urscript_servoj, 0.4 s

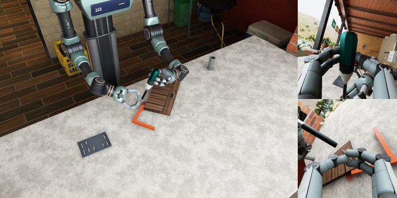R joints -6 0 92 63 -52 59, 517 -71 100, 58 71 -40, 36 -67 -65, 0, tips 0 -5 128, 12 4 129, -12 4 130. L joints 20 -4 55 112 -84 -5, 548 -7 260, 18 -90 39, -97 -10 22, 27, tips 0 23 145, 12 -21 146, -12 -21 146. Torso joints 781. Base. Camera 1252 -496 964, -59 39 -70, 55 84 0
servoj([-0.1025, -0.0030, 1.6000, 1.1003, -0.9161, 1.0306]) # right
rq_move(255) # right
set_thumb([0.000, -0.005, 0.128]) # right
set_index([0.012, 0.004, 0.129]) # right
set_middle([-0.012, 0.004, 0.130]) # right
servoj([0.3456, -0.0633, 0.9666, 1.9559, -1.4606, -0.0920]) # left
rq_move(201) # left
set_thumb([0.000, 0.023, 0.145]) # left
set_index([0.012, -0.021, 0.146]) # left
set_middle([-0.012, -0.021, 0.146]) # left
set_torso([0.781])
set_base([0.000, 0.000, 0.0000])

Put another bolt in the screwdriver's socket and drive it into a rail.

servoj([-0.1057, -0.0059, 1.6039, 1.0976, -0.9100, 1.0299]) # right
set_thumb([0.000, -0.003, 0.127]) # right
set_index([0.012, 0.005, 0.129]) # right
set_middle([-0.012, 0.003, 0.129]) # right
servoj([0.3468, -0.0658, 0.9580, 1.9552, -1.4628, -0.0997]) # left
rq_move(231) # left
set_thumb([0.000, -0.004, 0.133]) # left
set_index([0.012, 0.000, 0.138]) # left
set_middle([-0.012, 0.000, 0.137]) # left
set_base([0.000, 0.000, -0.0002])
